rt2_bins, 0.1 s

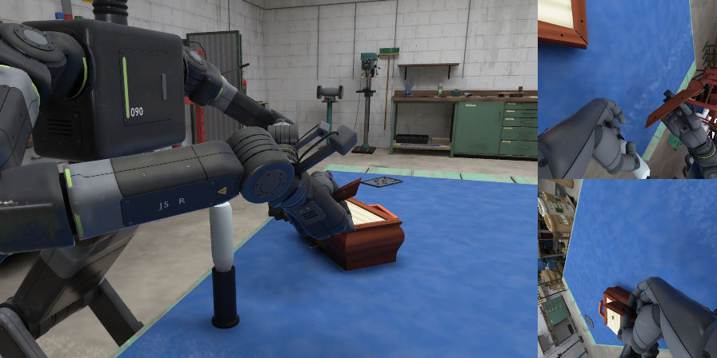R 474 -54 220, 0 100 0, 47 0 -88, 8, tips 17 31 106, 18 63 107, 6 45 63, -10 43 56, -22 42 51. L 364 -23 185, 1 -100 -1, -47 -1 88, 21, tips 17 -22 106, 17 -72 107, 6 -44 74, -10 -40 66, -21 -39 60. Base. Camera 593 -684 401, -35 91 -24, 93 35 -1

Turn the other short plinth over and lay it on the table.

0 128 128 128 128 128 128 255 128 128 128 128 128 128 128 128 128 128 128 128 128 128 128 136 126 130 128 128 132 199 128 128 128 128 128 128 128 128 128 128 128 128 128 128 128 128 128 128
